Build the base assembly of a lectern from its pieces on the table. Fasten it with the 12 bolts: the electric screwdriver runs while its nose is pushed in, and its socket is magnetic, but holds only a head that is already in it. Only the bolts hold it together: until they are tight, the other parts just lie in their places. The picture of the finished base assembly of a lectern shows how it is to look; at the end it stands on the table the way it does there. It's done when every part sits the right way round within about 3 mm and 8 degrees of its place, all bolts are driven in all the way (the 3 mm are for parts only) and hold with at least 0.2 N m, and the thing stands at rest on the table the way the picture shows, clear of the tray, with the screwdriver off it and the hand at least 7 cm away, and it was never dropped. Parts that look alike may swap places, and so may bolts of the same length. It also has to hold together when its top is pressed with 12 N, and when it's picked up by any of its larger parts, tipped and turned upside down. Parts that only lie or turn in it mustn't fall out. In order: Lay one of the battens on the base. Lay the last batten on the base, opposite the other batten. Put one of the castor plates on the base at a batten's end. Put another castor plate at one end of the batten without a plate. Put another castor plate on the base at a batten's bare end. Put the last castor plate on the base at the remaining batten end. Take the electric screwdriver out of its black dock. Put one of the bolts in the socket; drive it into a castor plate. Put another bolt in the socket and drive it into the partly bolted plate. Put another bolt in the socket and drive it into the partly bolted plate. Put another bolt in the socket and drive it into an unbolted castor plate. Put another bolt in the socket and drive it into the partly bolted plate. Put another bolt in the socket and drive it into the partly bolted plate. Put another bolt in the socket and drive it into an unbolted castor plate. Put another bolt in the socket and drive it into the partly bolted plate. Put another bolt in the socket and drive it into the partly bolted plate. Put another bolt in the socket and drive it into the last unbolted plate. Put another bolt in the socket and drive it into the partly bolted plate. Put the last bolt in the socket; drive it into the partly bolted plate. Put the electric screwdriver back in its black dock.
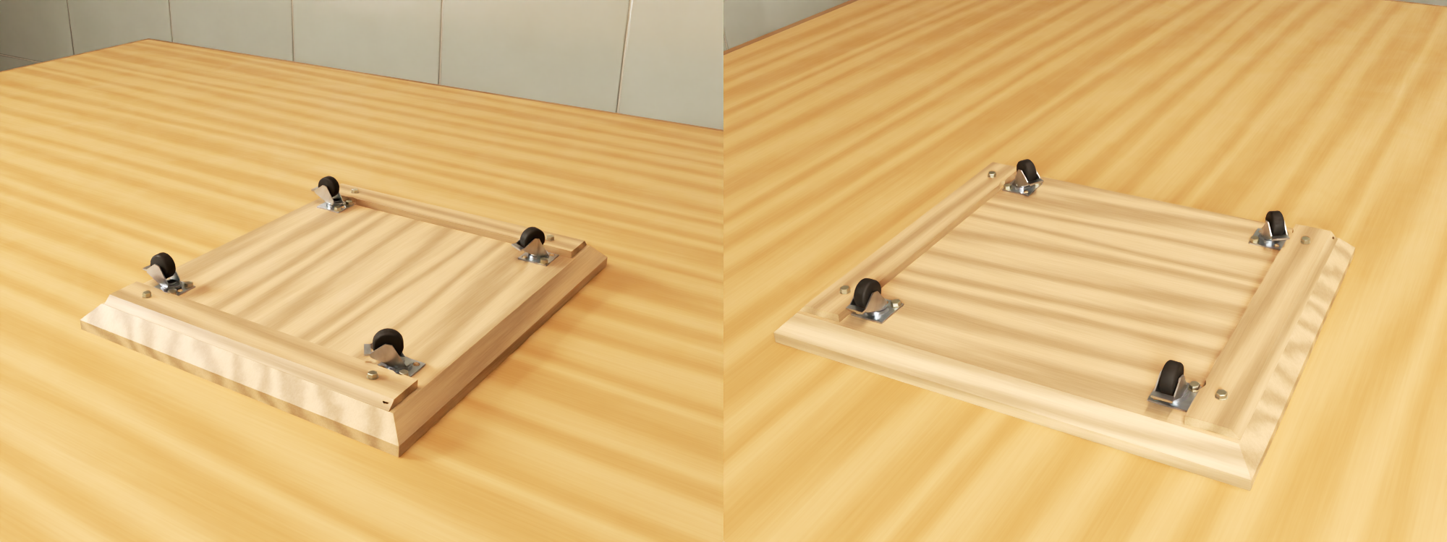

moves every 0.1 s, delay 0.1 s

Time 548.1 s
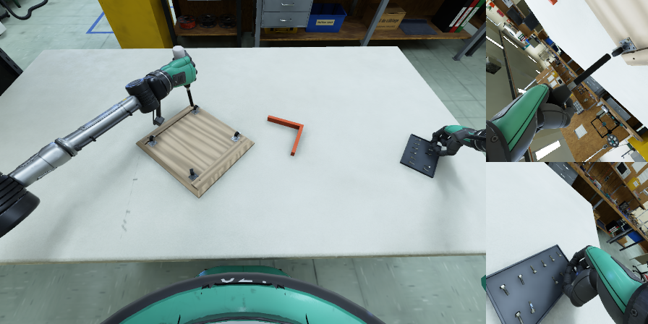C557 R656639350501600503518496598000t518542606i519553608m507545563r490543556l478542551e611566257 L449593403474506596404485475000t535437603i520463569m505464569r491468565l478470563e403571277 E500552

Ll500491486
hold
R502496498501500500500t500505497
R505487496503500500500t500500499i500500499m500499504r500499502l500499501
R506483496504500499500t500495500i499505500m500500506r500498507l501498506
Rt500493501i499507501m500498508r500498508l501498507
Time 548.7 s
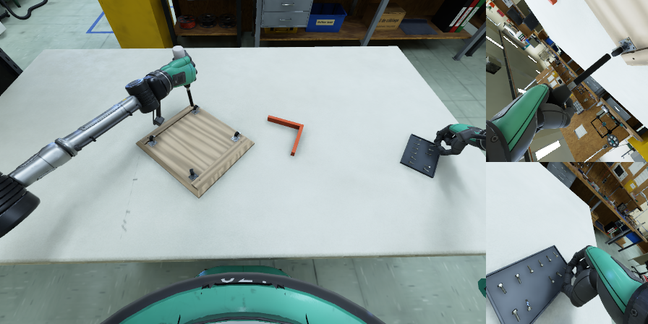C557 R658634349502600507518493598000t518540605i519554607m507545566r490542559l478541553e613565253 L449593403474506596404485475000t535437603i520463569m505464569r491469565l478470563e403571277 E500552

Ri499506501
Rm500499505r500499503l500499503 Lr499490489
Rm500500502r500500502l500500502 Li501492485
Rm500500502l500500501
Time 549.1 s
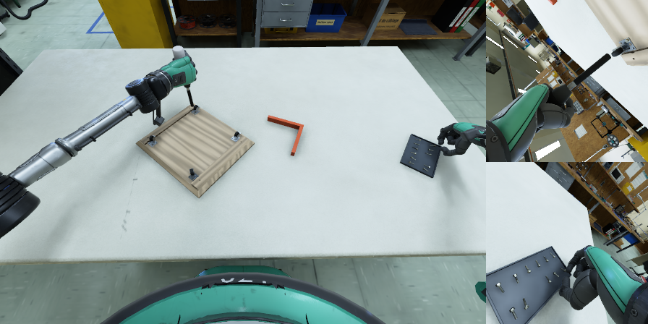C557 R658634349502600507518493598002t518534607i518560608m507543573r490540565l479539559e614565253 L449594403474506596404485475000t535437603i520463569m505464569r491469564l478470563e403571276 E500552

R500499499r500500501
hold
hold
hold
Lm500493487
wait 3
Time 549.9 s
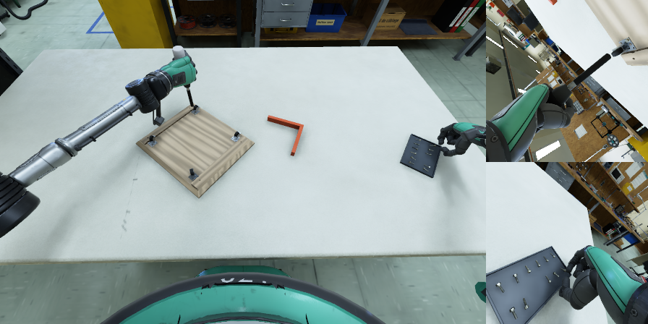C557 R658634349502600507518492598002t518534607i518560608m507543574r490540566l479539559e614565253 L449594403474506596404485475000t535437603i520463569m505464569r491469564l478470562e403571277 E500552

hold
Lr499490490
hold
hold
Lm500493488
hold
hold
hold
hold
Li501492486
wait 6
R499502501 Ll500490486
R497504502499501501500
R495506502498502501500
R495507503498502500500
R496508502498502500500
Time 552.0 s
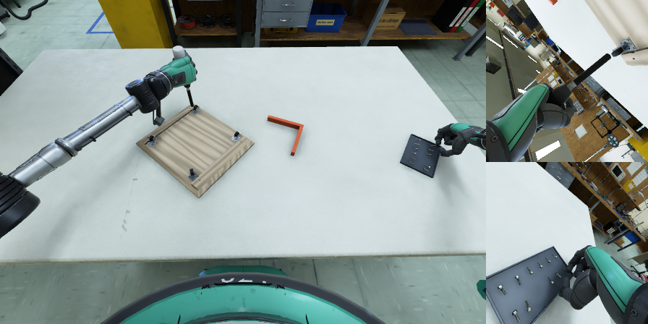C557 R657636350501600505520495598002t518534607i518560608m507543574r490540566l479539559e612566255 L449594403474506596404485475000t535437603i520463569m505464569r491469564l479470563e403571277 E500552

R498508501
R499506500
R500504499
R500502499
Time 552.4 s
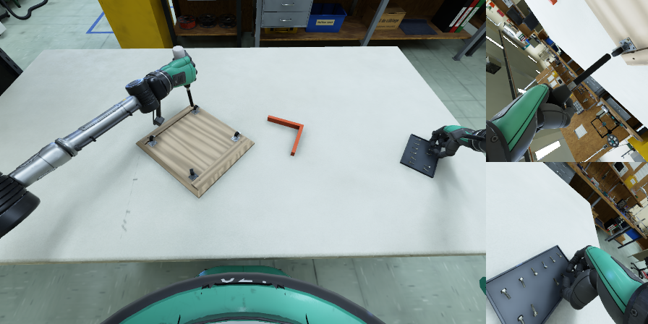C557 R656639351501600504521496598002t518534607i518560608m507543574r490540566l479539559e611566256 L449594403474506596404485475000t535437603i520463569m505464569r491469564l479470563e403571276 E500552

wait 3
Ll500491486
hold
R500500499
R500501499
R500502500
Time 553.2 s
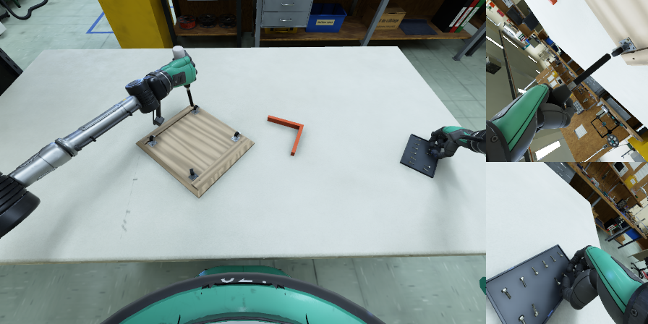C557 R656640350501600504521496598002t518534607i518560608m507543574r490540566l479539559e611567257 L449594403474506596404485475000t535437603i520463569m505464569r491469564l479470562e403571277 E500552

R500503500
R500503500
R500503500
hold
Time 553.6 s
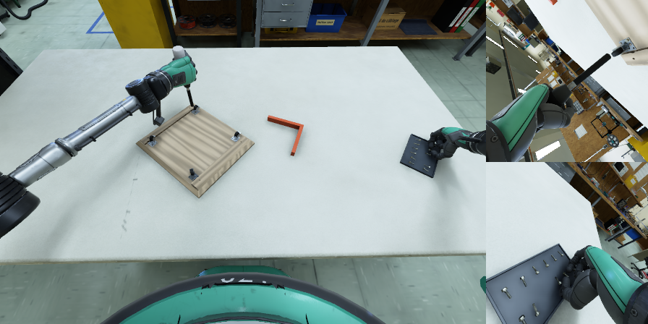C557 R656641351501600504521496598002t518534606i518560608m507543574r490540566l479539559e610567258 L449593403474506596404485475000t535437603i520463569m505464569r491469564l479470562e403571277 E500552

hold
Ri500499500
R500503499t500502499i500497499m500501499r500500499
Rt501505498i501495498m500500497r500500497l500500497
